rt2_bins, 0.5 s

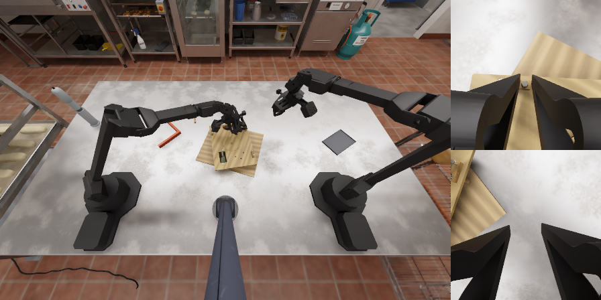R 397 -241 901, 13 11 -99, 64 -77 -1, 30. L 378 -97 821, 9 -62 -78, -99 -15 0, 11. Head 0 60. Camera -93 0 1412, 50 0 -87, 0 -100 0

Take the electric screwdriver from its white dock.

0 128 128 128 128 128 128 140 141 172 163 143 137 150 153 128 128
